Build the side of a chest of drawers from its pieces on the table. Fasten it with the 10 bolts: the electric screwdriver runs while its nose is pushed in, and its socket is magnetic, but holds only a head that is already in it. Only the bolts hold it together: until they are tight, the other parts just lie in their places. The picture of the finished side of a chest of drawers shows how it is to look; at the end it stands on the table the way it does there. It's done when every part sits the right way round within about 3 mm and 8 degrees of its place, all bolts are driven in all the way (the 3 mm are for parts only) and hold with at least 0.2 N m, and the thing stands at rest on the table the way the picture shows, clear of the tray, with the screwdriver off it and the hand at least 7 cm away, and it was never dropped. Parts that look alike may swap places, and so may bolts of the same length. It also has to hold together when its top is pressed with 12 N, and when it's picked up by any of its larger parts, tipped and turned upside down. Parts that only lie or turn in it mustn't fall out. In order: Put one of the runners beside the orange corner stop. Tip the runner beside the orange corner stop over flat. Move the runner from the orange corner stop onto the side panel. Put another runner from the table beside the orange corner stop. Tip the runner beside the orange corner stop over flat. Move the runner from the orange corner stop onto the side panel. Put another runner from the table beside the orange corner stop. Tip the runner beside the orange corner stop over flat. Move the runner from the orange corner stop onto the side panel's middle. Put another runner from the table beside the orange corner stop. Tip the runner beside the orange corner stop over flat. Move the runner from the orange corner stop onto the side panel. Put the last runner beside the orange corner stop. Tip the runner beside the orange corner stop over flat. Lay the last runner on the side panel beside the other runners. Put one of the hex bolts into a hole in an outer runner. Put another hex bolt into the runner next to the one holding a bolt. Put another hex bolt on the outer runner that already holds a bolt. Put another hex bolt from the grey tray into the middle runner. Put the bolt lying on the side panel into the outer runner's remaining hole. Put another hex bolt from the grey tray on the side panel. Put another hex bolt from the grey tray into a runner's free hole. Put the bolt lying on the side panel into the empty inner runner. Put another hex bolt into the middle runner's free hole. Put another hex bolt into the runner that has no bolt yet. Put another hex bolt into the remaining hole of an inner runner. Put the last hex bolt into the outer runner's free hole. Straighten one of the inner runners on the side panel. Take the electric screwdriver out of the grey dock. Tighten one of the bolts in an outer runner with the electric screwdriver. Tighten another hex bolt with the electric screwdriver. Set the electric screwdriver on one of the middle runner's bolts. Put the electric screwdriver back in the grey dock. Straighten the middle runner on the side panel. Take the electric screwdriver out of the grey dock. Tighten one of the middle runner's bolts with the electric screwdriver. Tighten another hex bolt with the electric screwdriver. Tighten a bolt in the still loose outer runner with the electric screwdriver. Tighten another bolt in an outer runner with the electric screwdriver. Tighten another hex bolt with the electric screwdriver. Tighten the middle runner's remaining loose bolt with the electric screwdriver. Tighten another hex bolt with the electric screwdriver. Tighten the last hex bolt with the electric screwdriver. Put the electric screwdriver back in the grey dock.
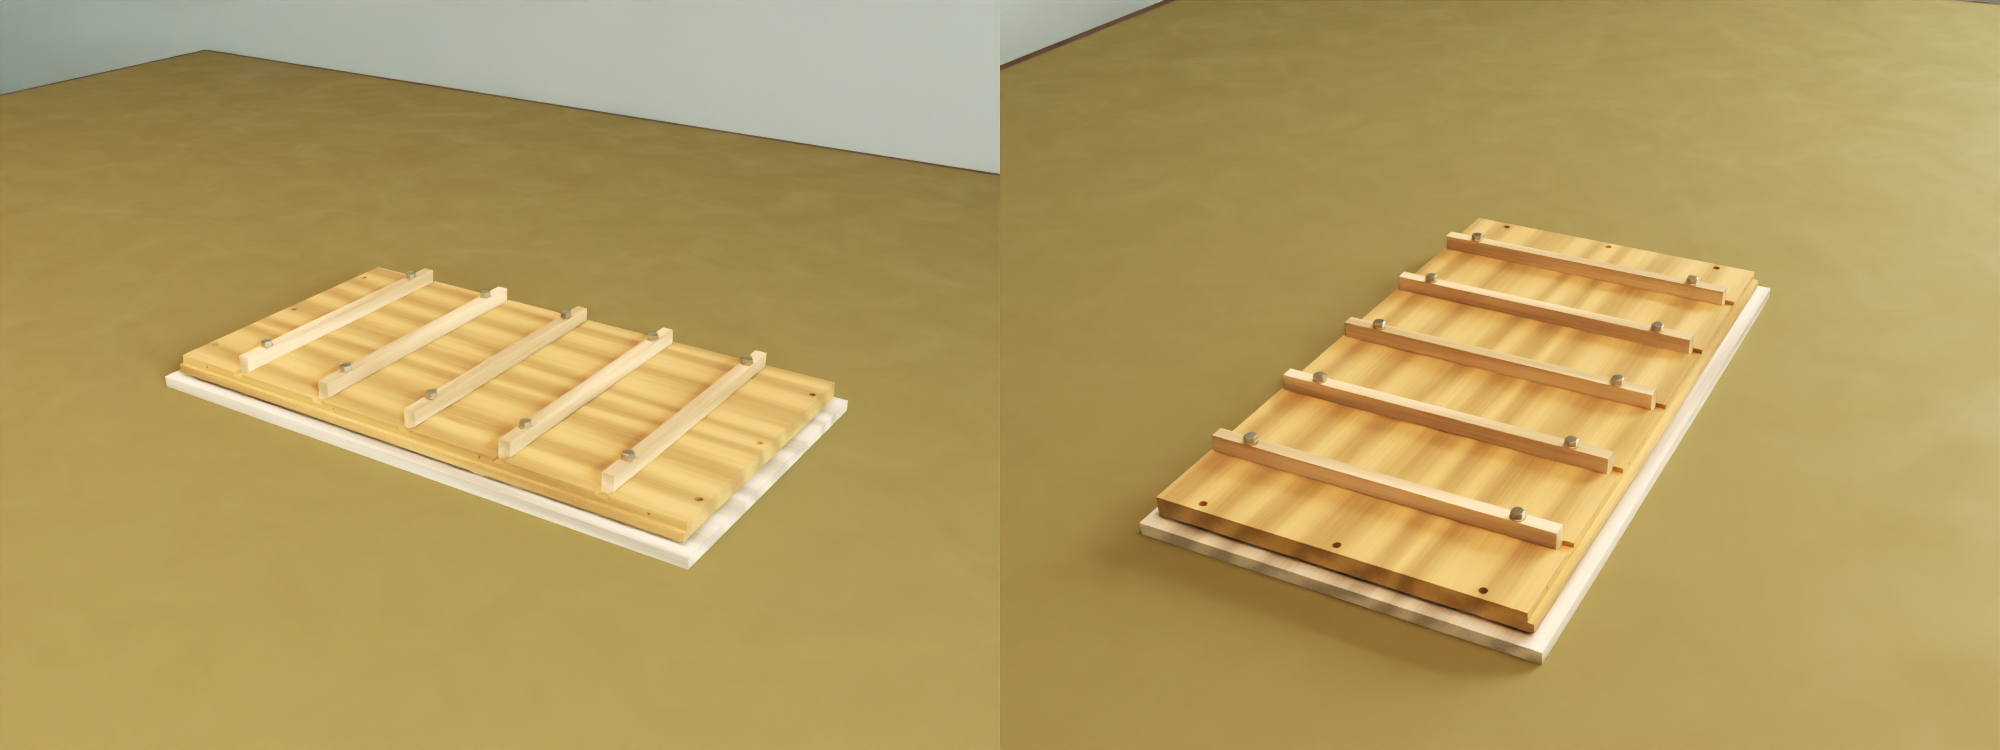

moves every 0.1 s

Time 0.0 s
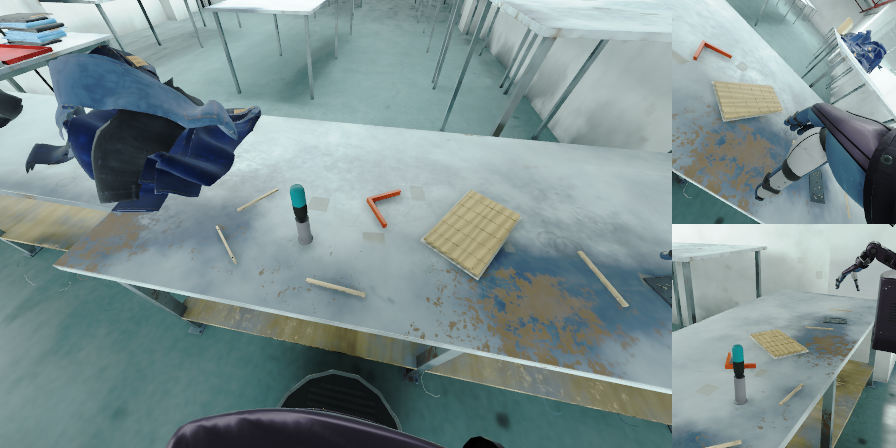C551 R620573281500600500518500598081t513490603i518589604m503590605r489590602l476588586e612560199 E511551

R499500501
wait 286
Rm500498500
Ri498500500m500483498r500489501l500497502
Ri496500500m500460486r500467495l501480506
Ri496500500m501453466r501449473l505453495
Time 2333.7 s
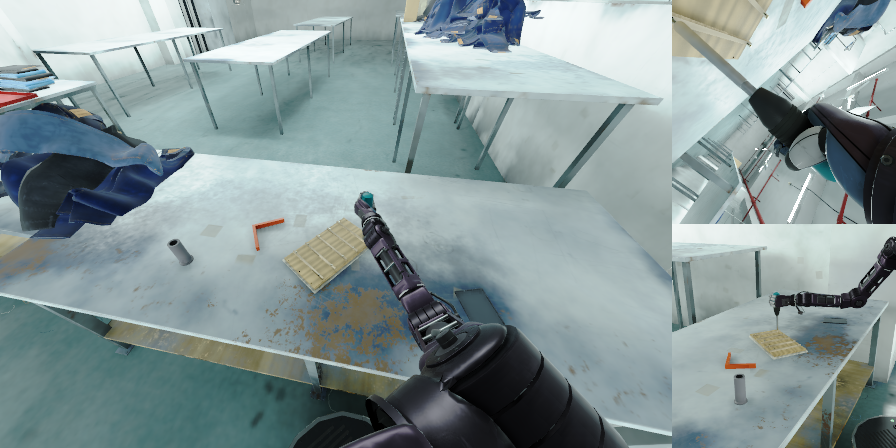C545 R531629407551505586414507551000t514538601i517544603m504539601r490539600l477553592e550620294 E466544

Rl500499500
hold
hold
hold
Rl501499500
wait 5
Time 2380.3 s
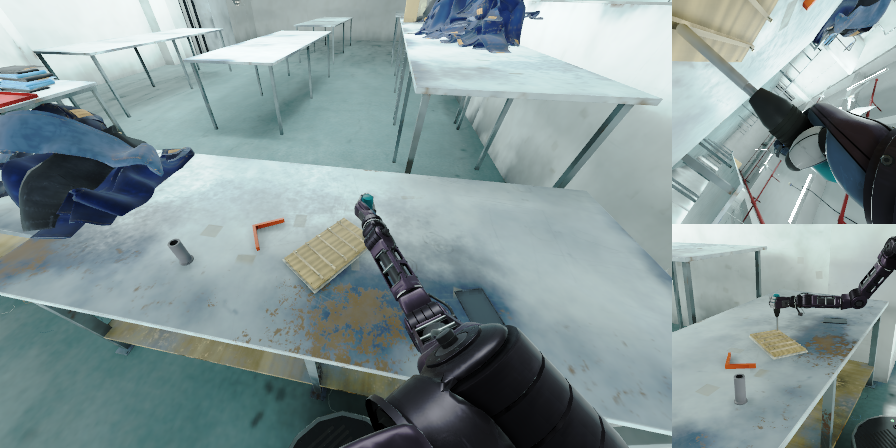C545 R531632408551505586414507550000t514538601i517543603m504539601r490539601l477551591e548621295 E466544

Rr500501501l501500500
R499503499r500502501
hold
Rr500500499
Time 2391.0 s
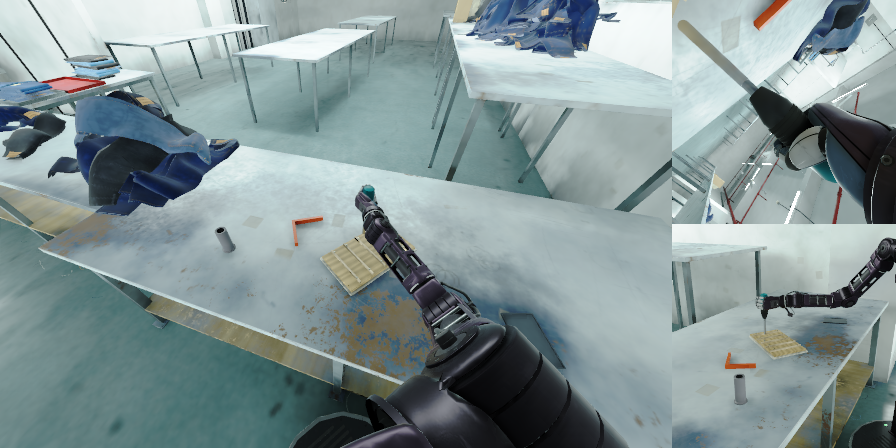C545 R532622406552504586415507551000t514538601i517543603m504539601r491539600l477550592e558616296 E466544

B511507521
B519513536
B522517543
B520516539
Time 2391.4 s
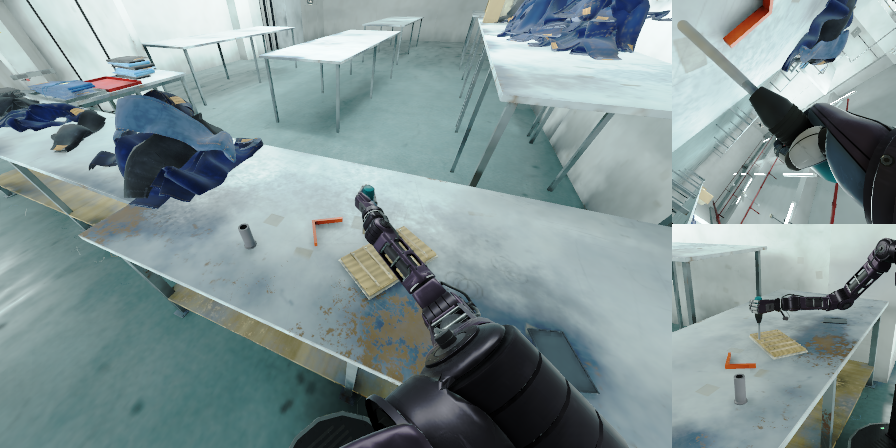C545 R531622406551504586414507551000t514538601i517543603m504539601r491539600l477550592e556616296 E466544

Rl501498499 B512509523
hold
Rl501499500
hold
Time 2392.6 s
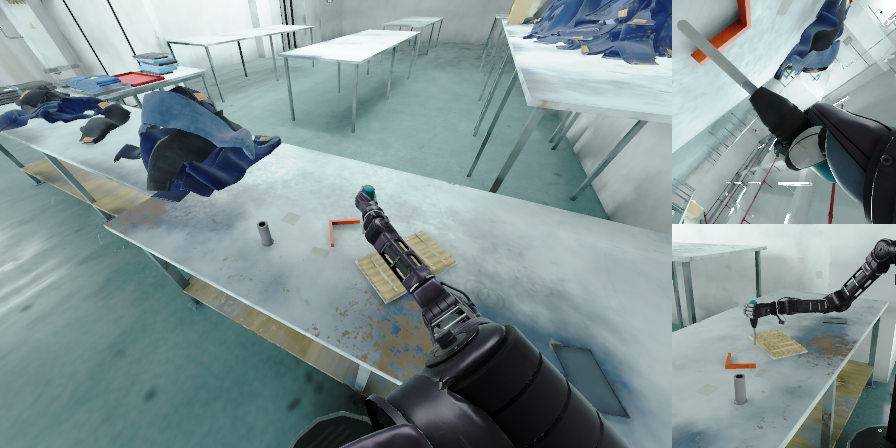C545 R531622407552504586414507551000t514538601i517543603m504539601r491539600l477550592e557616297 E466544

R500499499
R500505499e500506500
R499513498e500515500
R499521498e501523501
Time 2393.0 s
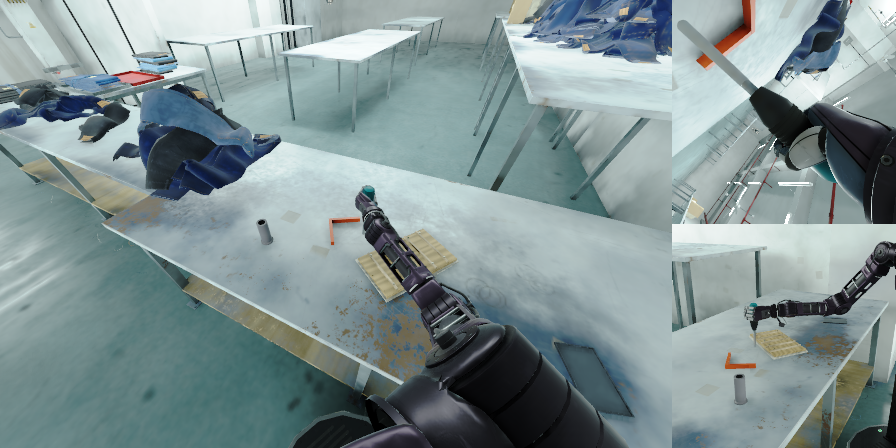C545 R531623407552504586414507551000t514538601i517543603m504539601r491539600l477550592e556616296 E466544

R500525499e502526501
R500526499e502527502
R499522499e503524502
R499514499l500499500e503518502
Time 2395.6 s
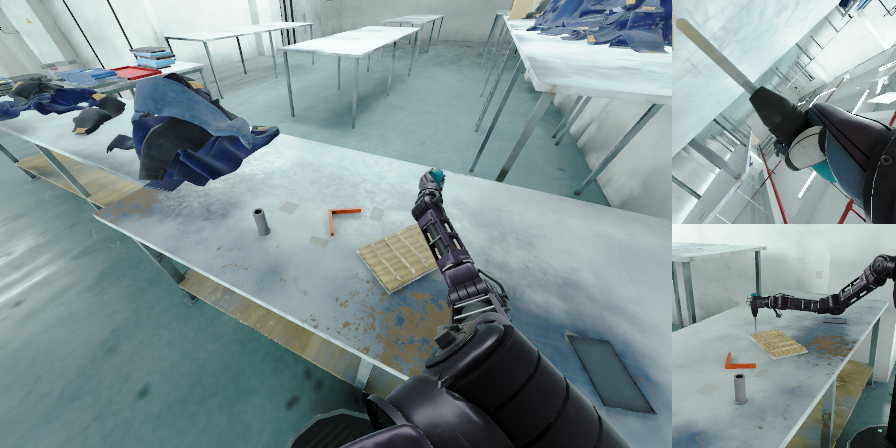C545 R587611409587504550450508586000t514538601i517544604m504539601r491539600l477551592e567607300 E466544

R504498499i499481489l500499500
hold
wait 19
R500499498500500500500
R501501497500500499500
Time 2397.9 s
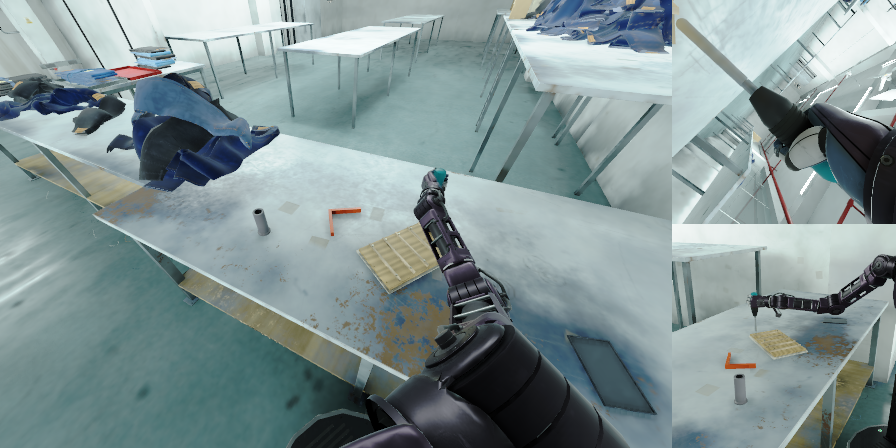C545 R589610408588504548452507587000t514538601i517544603m504539601r491539600l477551592e567607300 E466544

R502502497500500498500
R501503497
hold
R500500498
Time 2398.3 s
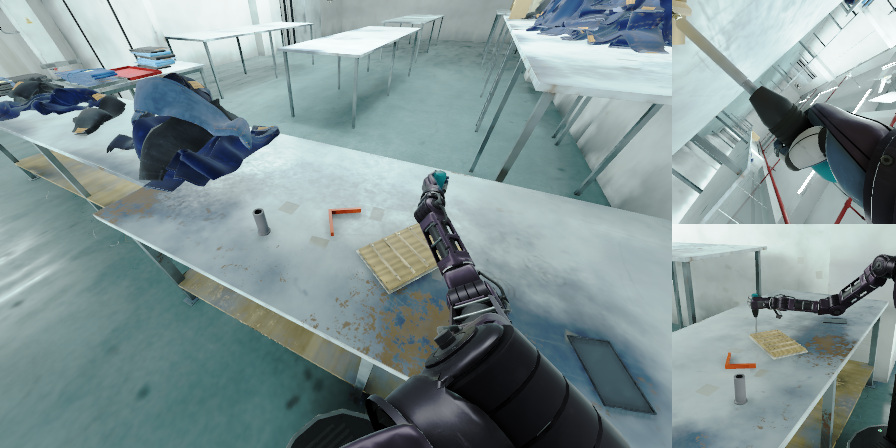C545 R590612408588502548452508587000t514538601i517544603m504539601r491539600l477551592e567608299 E466544

hold
hold
R499498499
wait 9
R499498500
R498498501
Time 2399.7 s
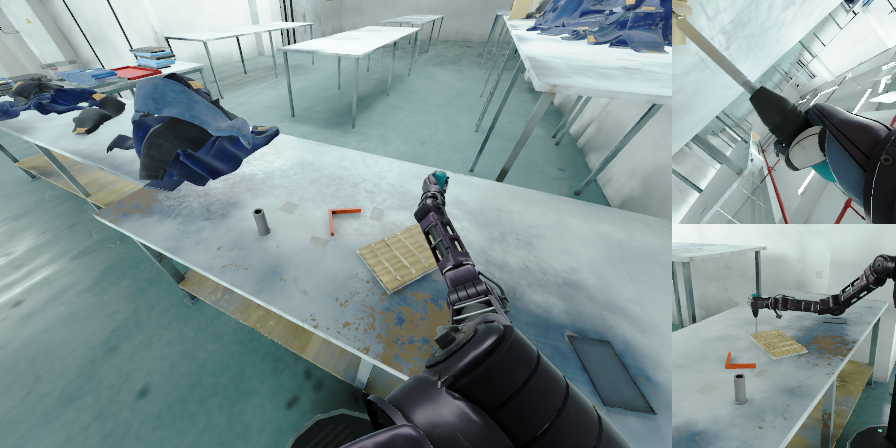C545 R590612408588502548452508587000t514538601i517544603m504539601r491539600l477551592e567608300 E466544

hold
R499499499
hold
hold
hold
hold
Ri499481489
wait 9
R499499499t504519490
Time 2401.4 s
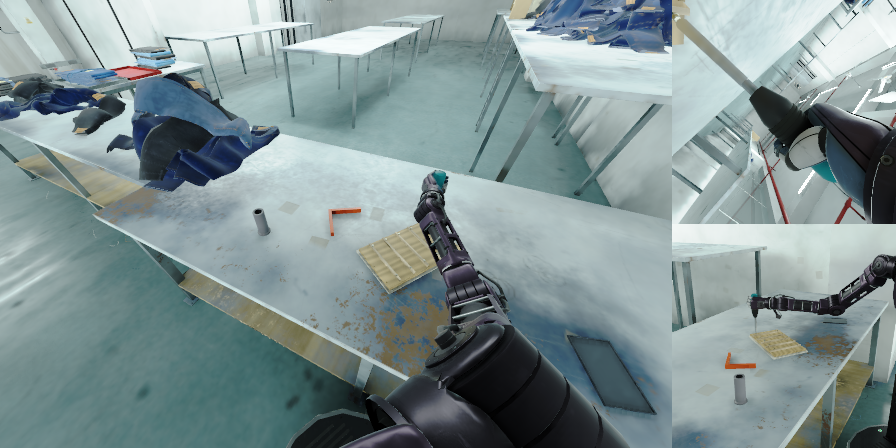C545 R590612408588502548452508587000t514538601i517544603m504539601r491539600l477551592e567608300 E466544

R499500499
hold
R499500498
Rt504519491i499480489
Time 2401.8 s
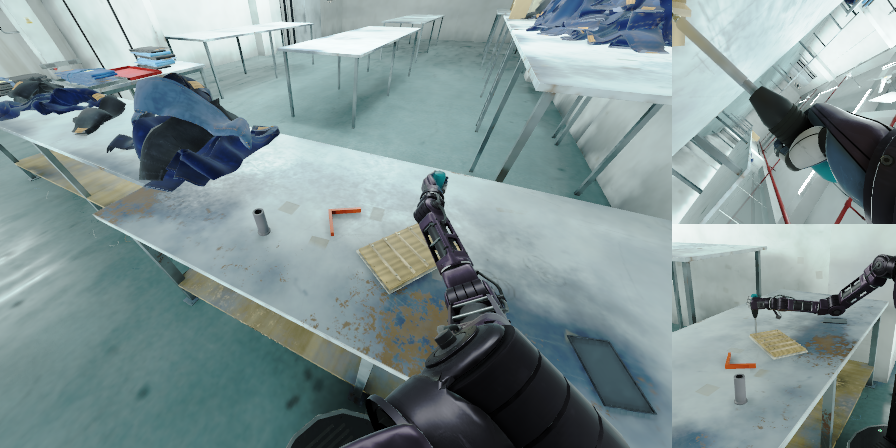C545 R590613408588502548452508587000t514538601i517544603m504539601r491539600l477551592e566608300 E466544

R500500499
R500500499
R499500499
R499500499
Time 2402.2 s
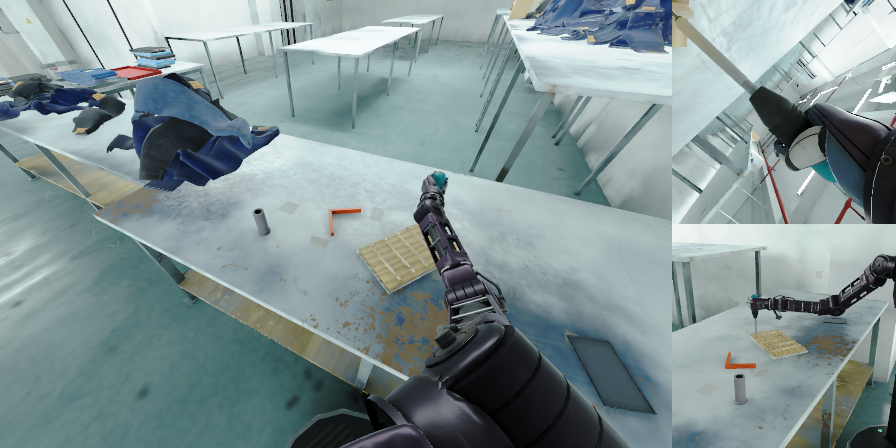C545 R590613408588502548452508587000t514538601i517543603m504539601r491539600l477551592e566608300 E466544

R499501499
hold
R499500499t505520490l500499500
hold
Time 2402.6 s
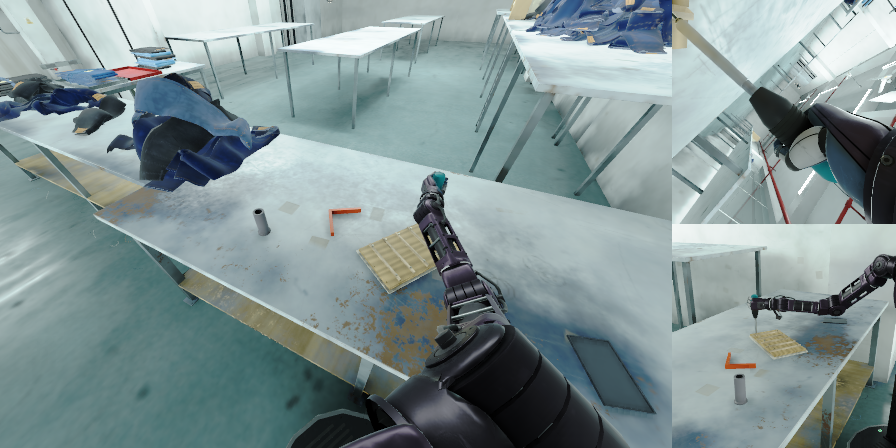C545 R590613409588502548452508587000t514538601i517543603m504539601r491539600l477551592e566608300 E466544

hold
hold
hold
hold
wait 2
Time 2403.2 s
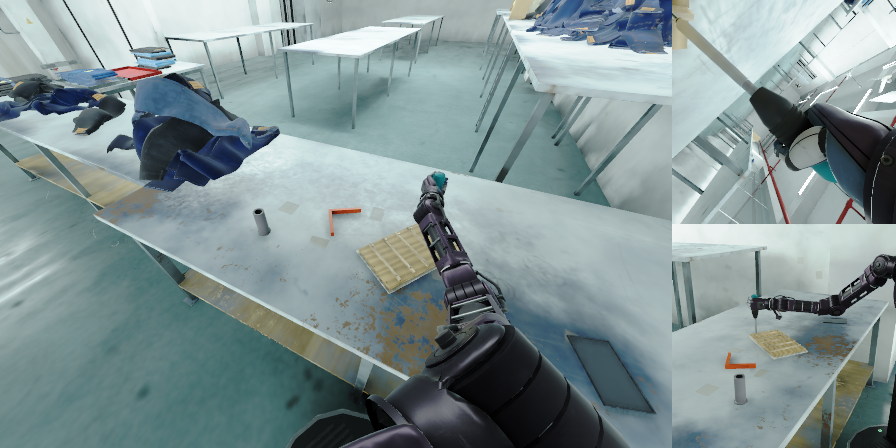C545 R590613409588503548452508587000t514538601i517543603m504539601r491539600l477551592e566608300 E466544

hold
hold
hold
hold
hold
hold
hold
hold
hold
Rl501498500
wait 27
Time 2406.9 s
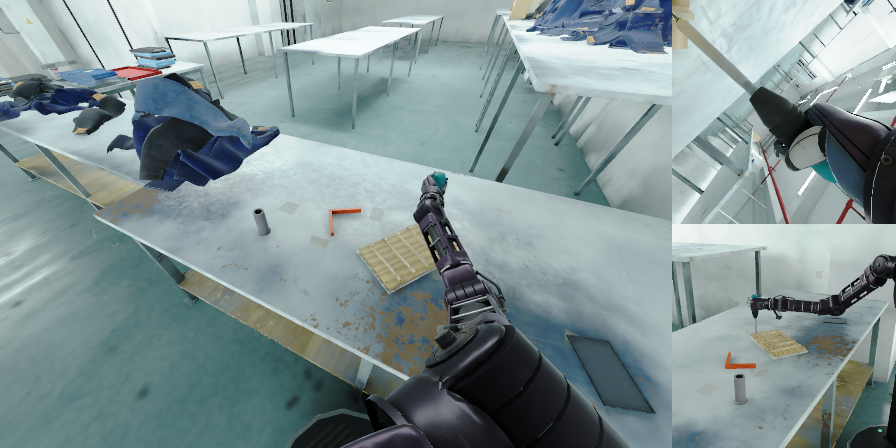C545 R590613409588502548452508587000t514538601i517543603m504539601r491539600l477551592e566608300 E466544

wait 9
R499500499t504519491
R499501499
hold
R499501499
R499502499
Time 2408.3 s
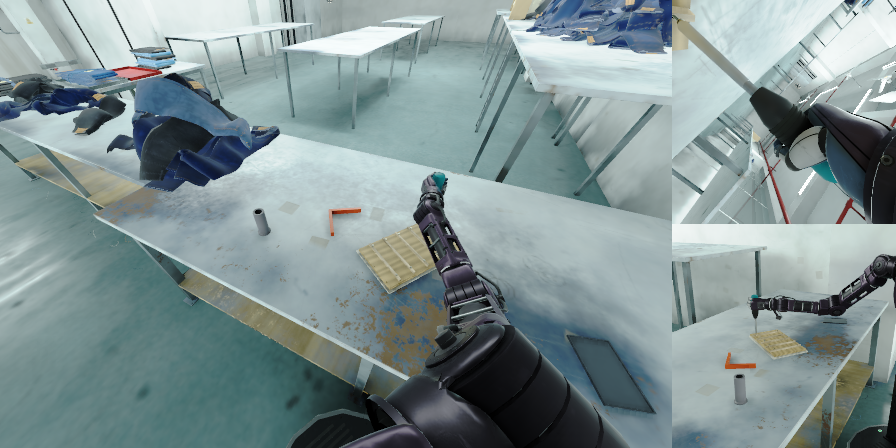C545 R590614409588502548452508587000t514538601i517543603m504539601r491539600l477551592e566608300 E466544

hold
hold
R499501500
hold
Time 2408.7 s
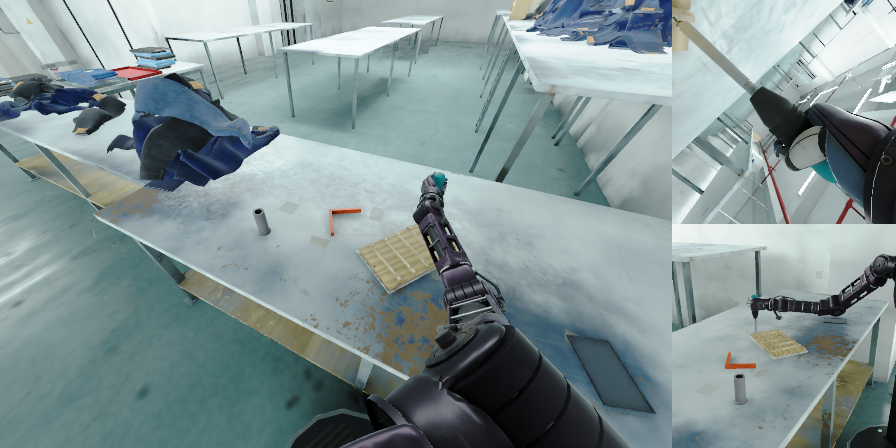C545 R590614409588503548452508587000t514538601i517543603m504539601r491539600l477551592e566609300 E466544

R500502500
hold
R499501499
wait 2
R499501500
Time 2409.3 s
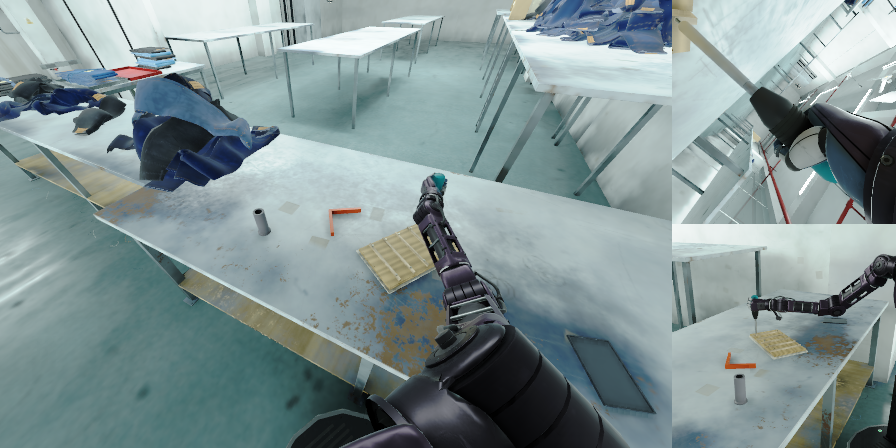C545 R590614409588503548452508587000t514538601i517543603m504539601r491539600l477551592e566609300 E466544

R499502500l501498499
hold
hold
Rt505520490l501500500
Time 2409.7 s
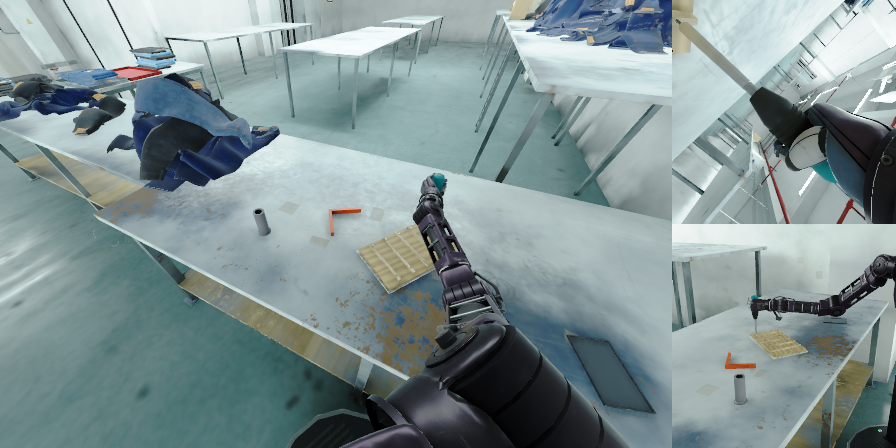C545 R590615409588503548452508587000t514538601i517543603m504539601r491539600l477550591e565609301 E466544

Ri499480488
hold
R499501499
hold
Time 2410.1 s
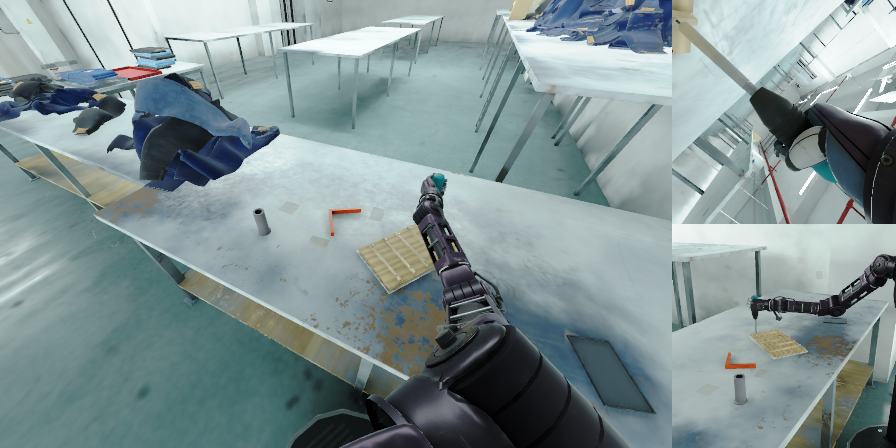C545 R590615409588503548452508587000t514538601i517543603m504539601r491539600l478551591e565609301 E466544

hold
Rl499500500
R500502500
hold
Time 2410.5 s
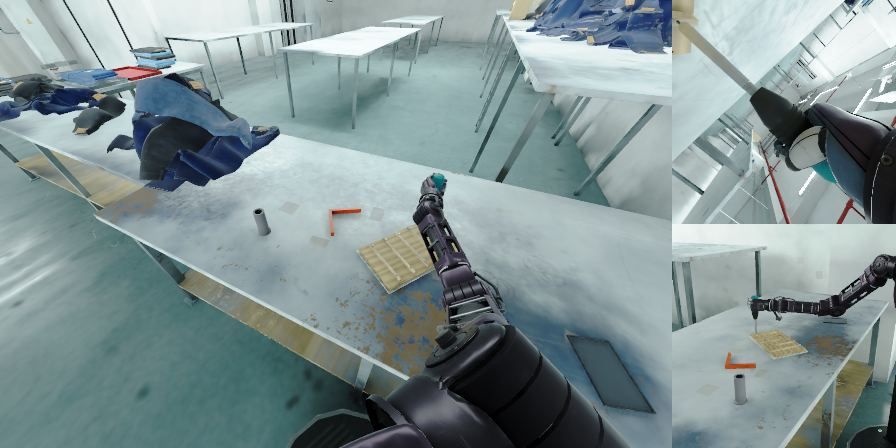C545 R590615409588503548452508587000t514538601i517543603m504539601r491539600l477551591e565609301 E466544

R499501499l501499500
hold
hold
hold
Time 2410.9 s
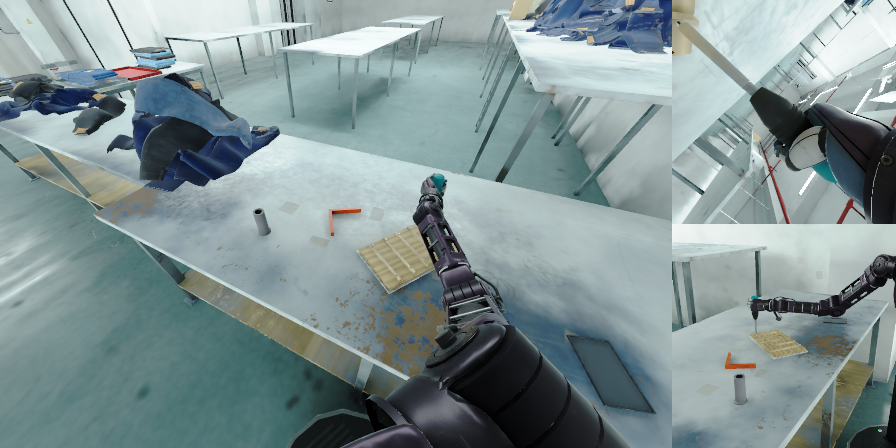C545 R590615409588503548452508587000t513538601i517543603m504539601r491539600l477551592e565609300 E466544

hold
R499501500t506520490
hold
hold
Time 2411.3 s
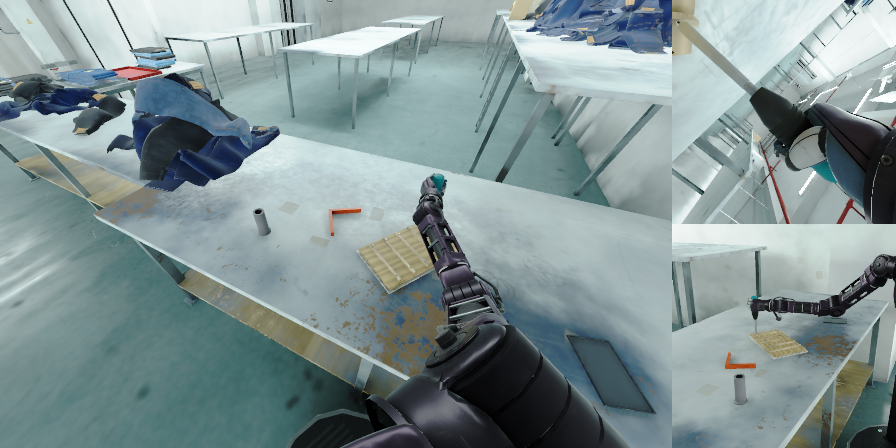C545 R590615409588503548452508587000t514538601i517543603m504539601r491539600l477551592e565609301 E466544

R500501499
hold
R499501499
hold
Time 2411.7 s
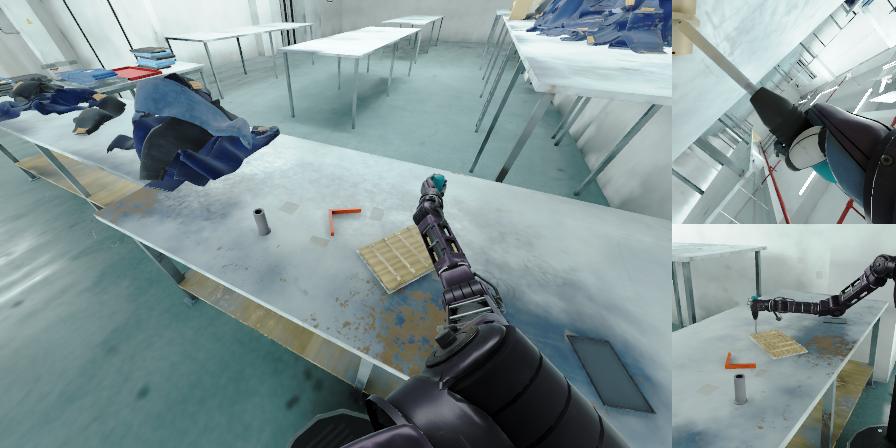C545 R590615409588503548452508587000t514538601i517543603m504539601r491539600l477551592e565609300 E466544

hold
R500501500
Rl500499500
hold
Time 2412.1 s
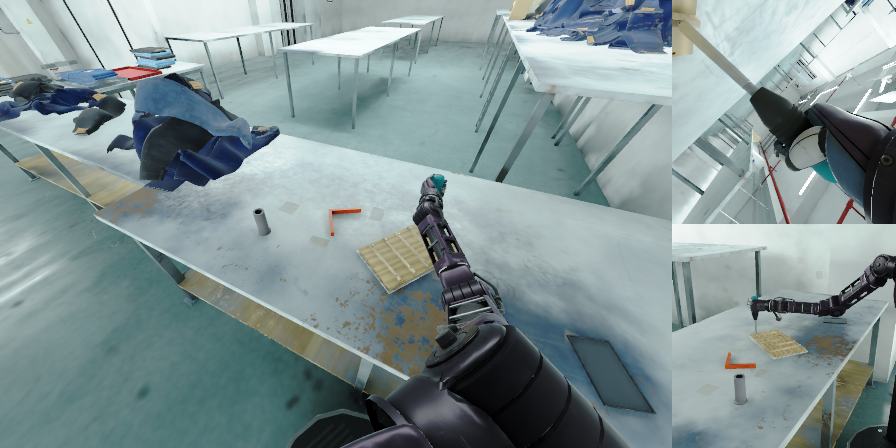C545 R590615409588503548452508587000t514538601i517543603m504539601r491539600l477551592e565609301 E466544

R499501499
hold
hold
Re491506500
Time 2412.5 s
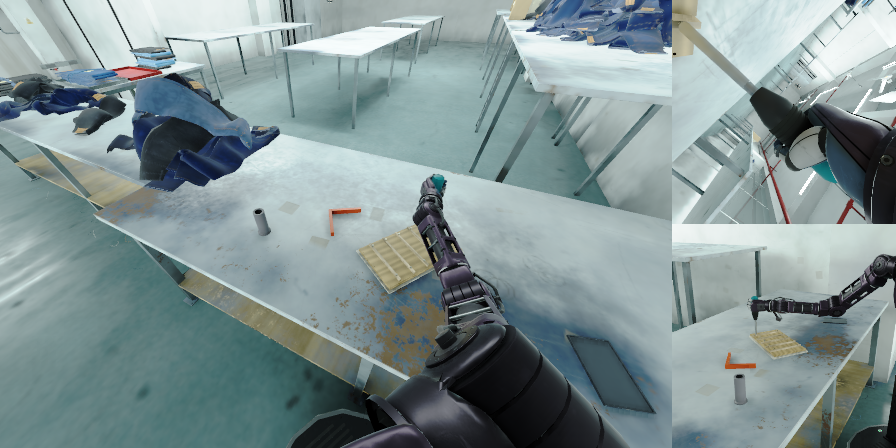C545 R590616409588503548452508587000t514538601i517543603m504539601r491539600l476551592e565609300 E466544

hold
hold
hold
hold
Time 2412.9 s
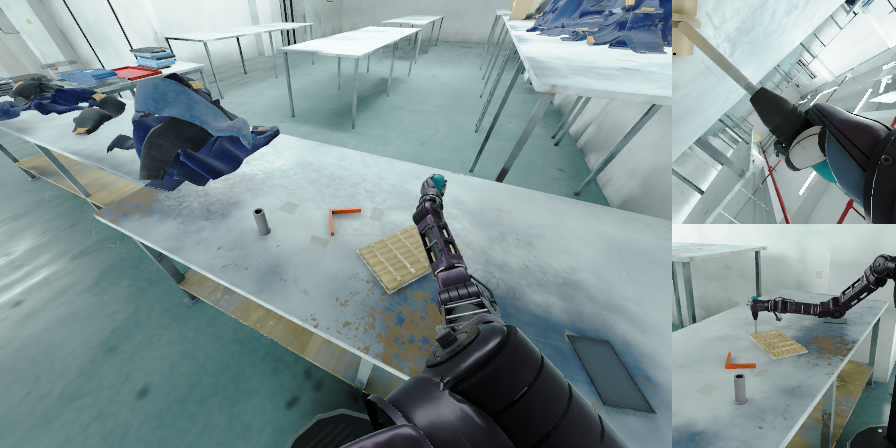C545 R590615409588503548452508587000t514538601i517543603m504539601r491539600l476551592e563610300 E466544

R499501500
R499502500
Rl501499500
hold
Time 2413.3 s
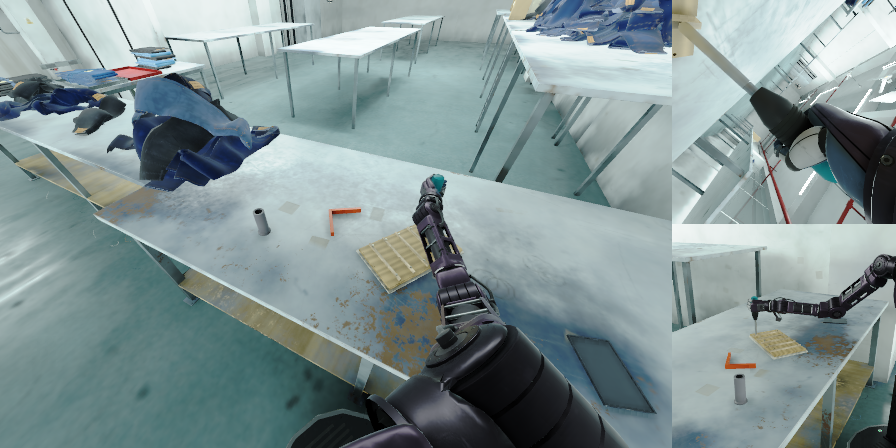C545 R590616409588503548452508587000t514538601i517543603m504539601r491539600l477551592e563610301 E466544

hold
Ri499481489
hold
hold
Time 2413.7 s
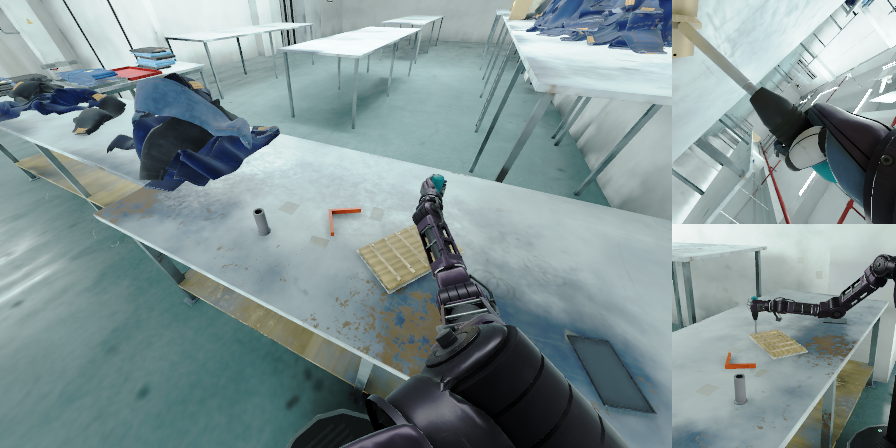C545 R590616409588503548452508587000t514538601i517543603m504539601r491539600l477551592e563610301 E466544

hold
R499502499
hold
hold
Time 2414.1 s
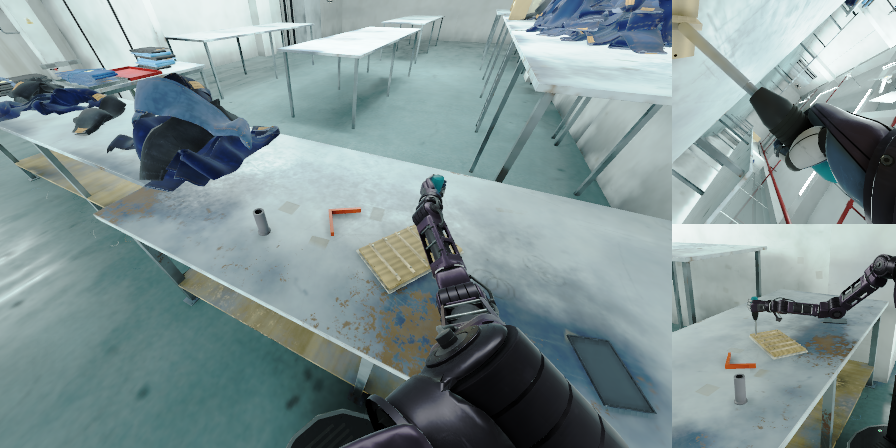C545 R590616409588503548452508587000t514538601i517543603m504539601r491539600l477551592e563610301 E466544

hold
hold
hold
hold
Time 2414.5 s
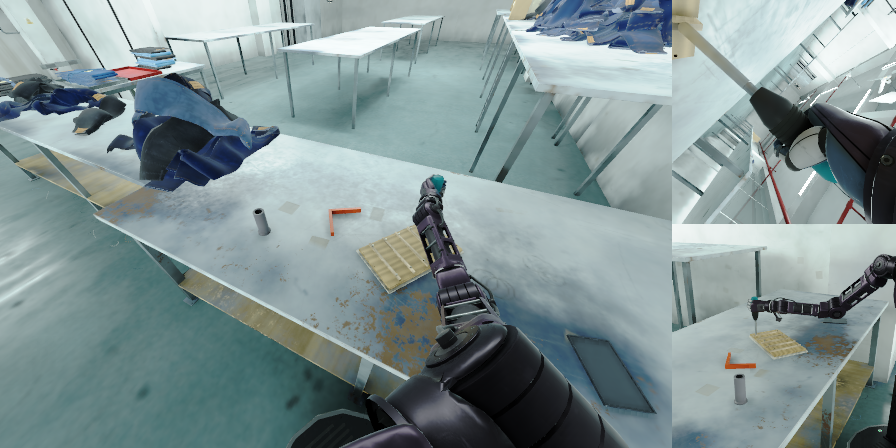C545 R590616409587503549451508587000t514538601i517543603m504539601r491539600l477551592e563610300 E466544

hold
hold
R499499499
R499497499
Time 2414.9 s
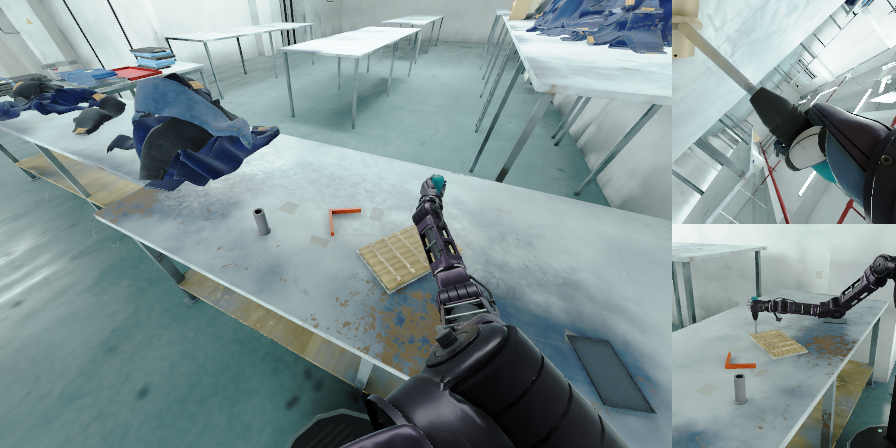C545 R590616409588503548452508587000t514538601i517543603m504539601r491539600l477551592e563610300 E466544

R502498502499500502500
R506500504497500505500
R509502505496500507500
R510503504496500509500
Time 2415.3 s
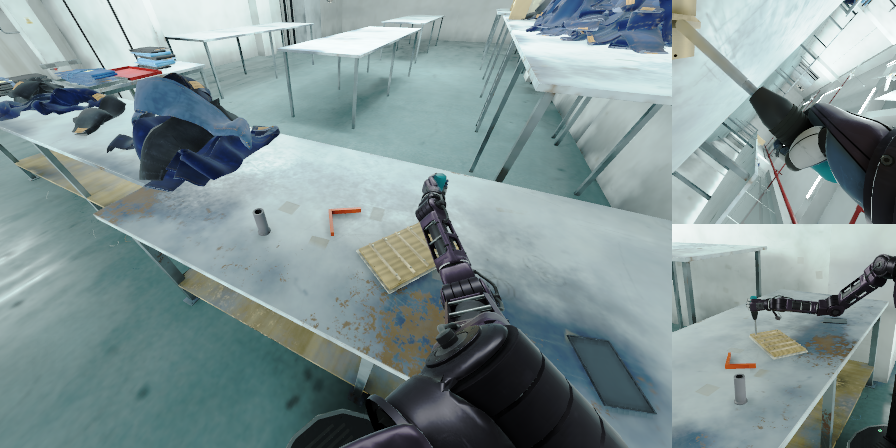C545 R592616410587510548451508587000t514538601i517543603m504539601r491539600l477551592e565607302 E466544

R510503504495500509500
R510504505495500509500
R511505505495500509500
R511505505495500509500
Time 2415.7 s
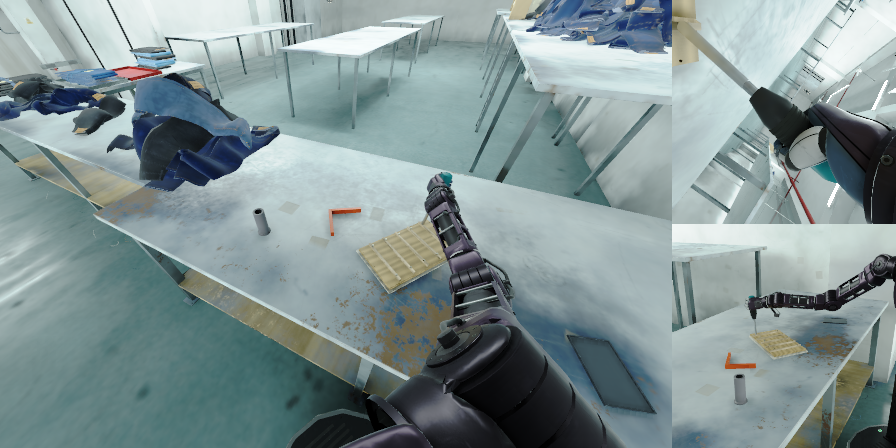C545 R597619412585524547450508586000t514538601i517543603m504539601r491539600l477551592e569601305 E466544

R510505505495500509500
R509505505495500509500
R508505505496500508500
R507503503496500507500
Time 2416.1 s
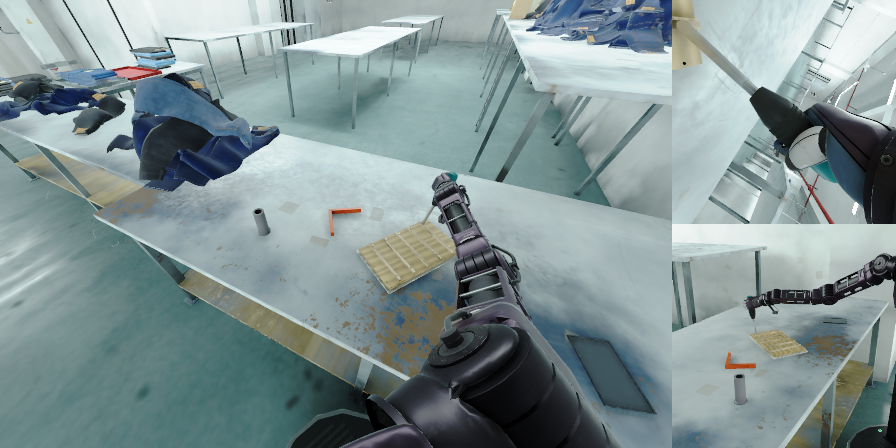C545 R601621415581538544450508586000t514538601i517543603m504539601r491539600l477551592e570595310 E466544

R504499501498500505500
R501494500
hold
hold
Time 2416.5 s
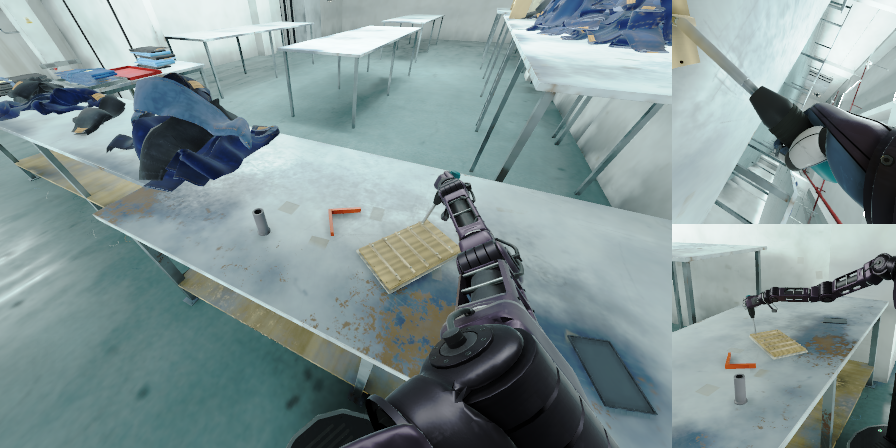C545 R602621415580542543449507586000t514538601i517543603m504539601r491539600l477551592e571592310 E466544

R498497498
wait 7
Rt504520490
hold
R499494498
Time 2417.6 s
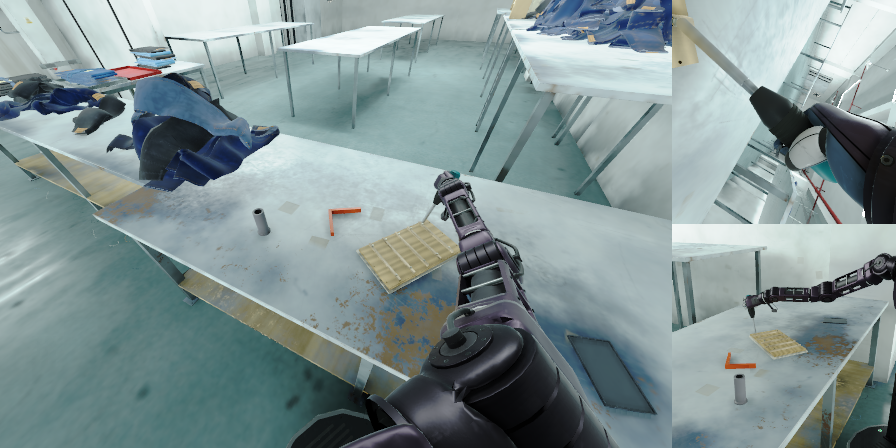C545 R602621415580542543449507586000t514538601i517543603m504539601r491539600l477551592e571592310 E466544

R498489498
R493486495501499498500
R487487491502500495500
R479488487504500492500
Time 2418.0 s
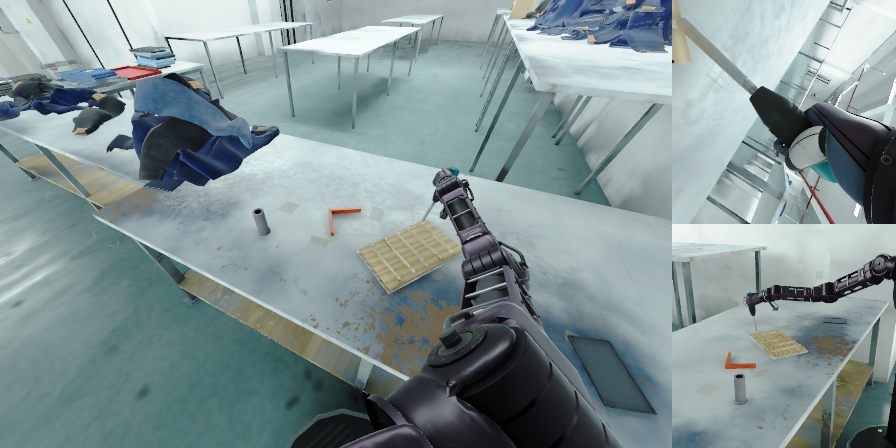C545 R598616413582537545449508586000t514538601i517543603m504539601r491539600l477551592e573594308 E466544

R473490485505500490500
R471491484506500489500
R472491485507501489500t505520490
R473491484507501489500
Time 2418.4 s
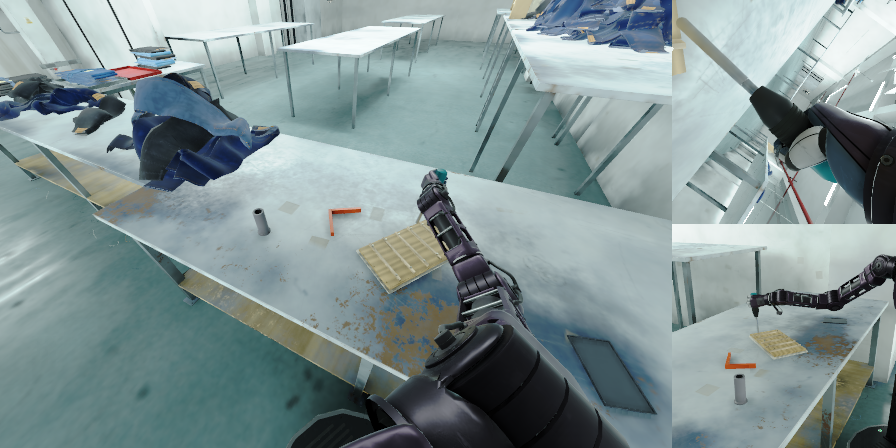C545 R588613408586522547450508587000t514538601i517543603m504539601r491539600l477551592e571603301 E466544

R473491484507501488500
R475492485506500489500
R477494487505500491500
R486496491503501494500
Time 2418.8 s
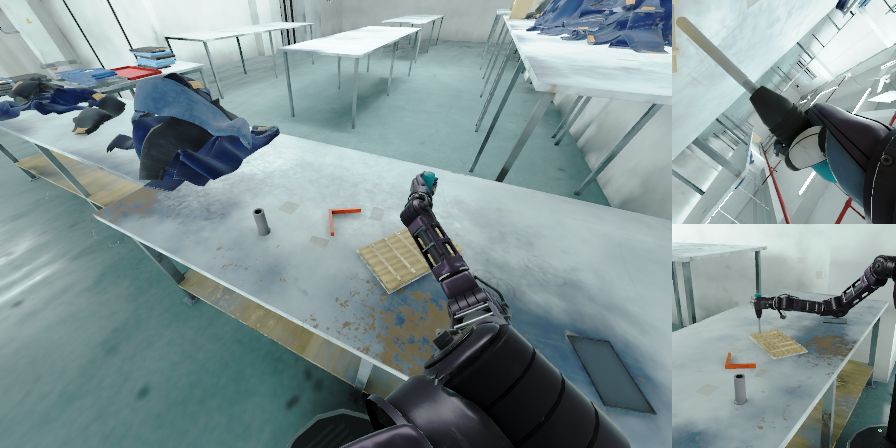C545 R578609402588503548452508587000t514538601i517543603m504539601r491539600l477551592e568610296 E466544

hold
R499498499
hold
hold
hold
hold
hold
hold
hold
hold
hold
hold
hold
hold
hold
hold
hold
Rl500499500
hold
hold
hold
hold
hold
hold
hold
hold
hold
hold
hold
hold
hold
hold
hold
Rt504520490
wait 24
Rt505520490
hold
hold
hold
hold
hold
hold
hold
R499501499500499501500
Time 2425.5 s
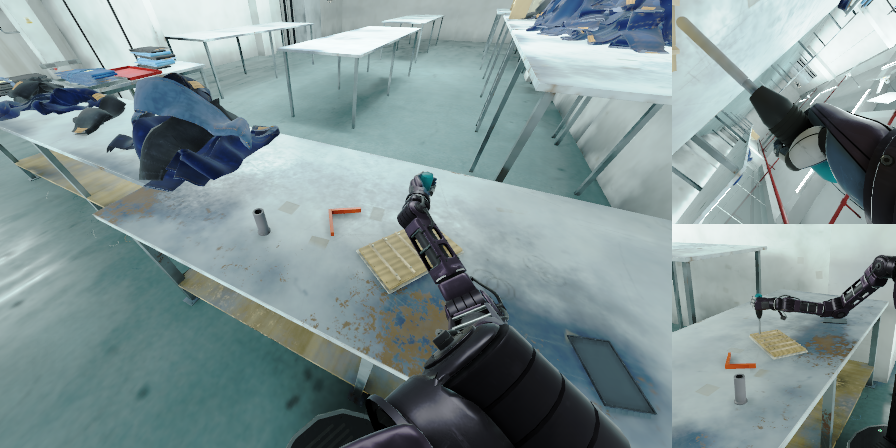C545 R577609402588501547453508588000t514538601i517543603m504539601r491539600l477551592e567611296 E466544

R499505499
R500506499500499500500
R500504499
hold
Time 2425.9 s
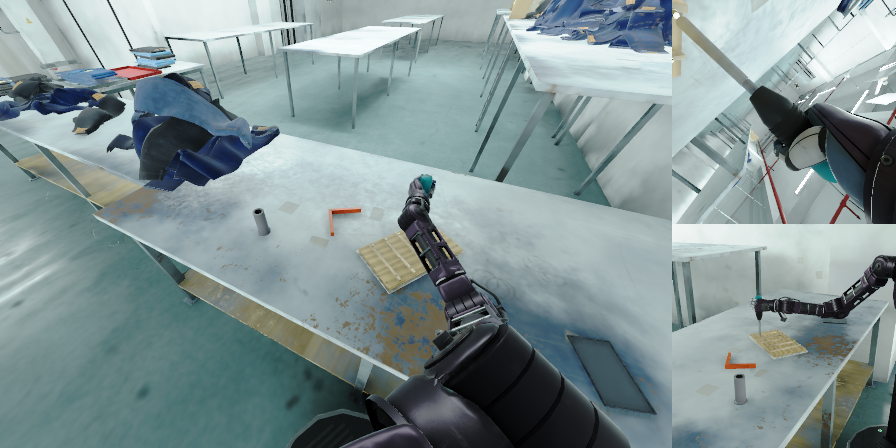C545 R577611402588501548452508587000t514538601i517543603m504539601r491539600l477551592e566612295 E466544

hold
R499499499
hold
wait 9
R500499498
